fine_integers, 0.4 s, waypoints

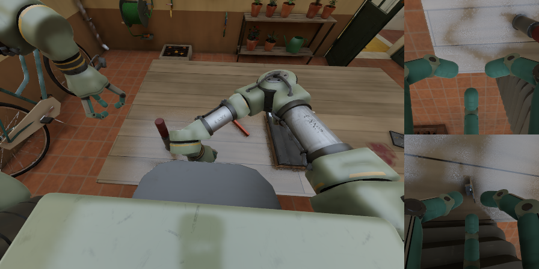R 289 -5 832, 9 -29 -95, -30 -92 25, 26, tips 0 -21 146, 18 10 146, -18 11 146. L 392 343 1022, 0 -1 -100, 46 -89 0, 34, tips 0 25 133, 21 -13 132, -22 -13 132. Base. Camera 94 7 1369, 53 3 -85, 7 -100 0
28932,-507,83152,28241,-4185,1958,2600,0,-2095,14648,1806,1031,14635,-1826,1087,14642,39155,34318,102207,30470,7451,-75,3432,0,2536,13253,2143,-1273,13238,-2162,-1294,13226,0,0,0

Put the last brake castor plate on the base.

28497,-894,82573,27695,-8674,2774,2600,0,-2128,14697,1849,1115,14683,-1849,1098,14637,39141,34336,102219,30480,7453,-66,3425,0,2530,13253,2129,-1274,13245,-2151,-1295,13234,-6,-2,1
